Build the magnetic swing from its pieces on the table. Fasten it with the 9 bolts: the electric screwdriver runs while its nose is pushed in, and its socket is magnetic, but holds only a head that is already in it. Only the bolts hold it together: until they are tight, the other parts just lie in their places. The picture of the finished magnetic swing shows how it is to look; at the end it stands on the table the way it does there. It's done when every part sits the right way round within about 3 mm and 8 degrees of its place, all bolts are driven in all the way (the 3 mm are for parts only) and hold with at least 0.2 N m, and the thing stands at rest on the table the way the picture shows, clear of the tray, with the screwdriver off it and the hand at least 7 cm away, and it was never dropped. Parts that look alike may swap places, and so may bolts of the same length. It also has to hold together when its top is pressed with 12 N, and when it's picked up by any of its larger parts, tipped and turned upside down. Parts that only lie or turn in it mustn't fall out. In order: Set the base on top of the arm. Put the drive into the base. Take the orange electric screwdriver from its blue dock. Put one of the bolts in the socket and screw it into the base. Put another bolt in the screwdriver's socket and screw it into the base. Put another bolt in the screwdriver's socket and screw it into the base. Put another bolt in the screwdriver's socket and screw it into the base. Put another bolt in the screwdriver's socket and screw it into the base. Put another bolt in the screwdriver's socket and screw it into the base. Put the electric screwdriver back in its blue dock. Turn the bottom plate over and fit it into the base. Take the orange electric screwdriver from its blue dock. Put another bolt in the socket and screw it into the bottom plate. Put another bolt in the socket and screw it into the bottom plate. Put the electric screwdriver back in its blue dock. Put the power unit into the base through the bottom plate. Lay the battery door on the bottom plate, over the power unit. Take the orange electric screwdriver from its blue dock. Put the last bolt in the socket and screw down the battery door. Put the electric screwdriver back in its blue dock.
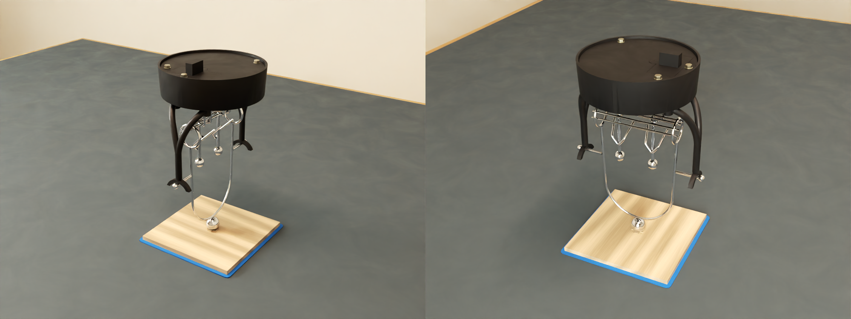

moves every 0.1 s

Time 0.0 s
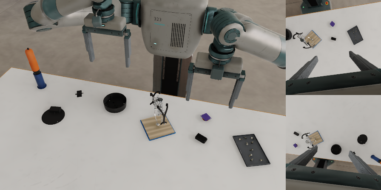C543 R469634436501600501404501527128e404605473 L555646396501600500596499474128e629616413

R500499501 L500499501
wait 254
R500494501 L500494501
R500487501e500489499 L500486501e499488499
R500477502e500479499 L500477502e499479499
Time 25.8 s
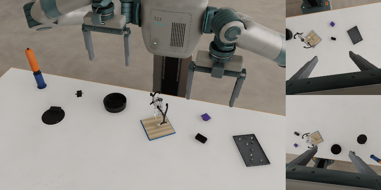C543 R469632436501600501404501527128e404604473 L555643395501600500596499474128e629615413

R501470502e499471499 L500470502e500471499
R500466502e499467498 L500466502e499467499
R500464501e500465498 L500463501e499465499
R500464501e499466497 L500464501e499465498
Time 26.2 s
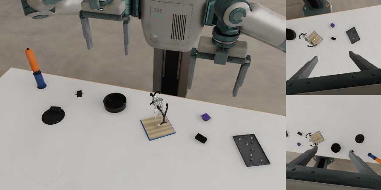C543 R469620436501600501404501527128e404592473 L555631396500600500596500474128e629603414

R500467501e499468497 L500467501e499468498
R500473502e498474496 L500474501e500475497
R500482501e498482496 L500481501
R500491501
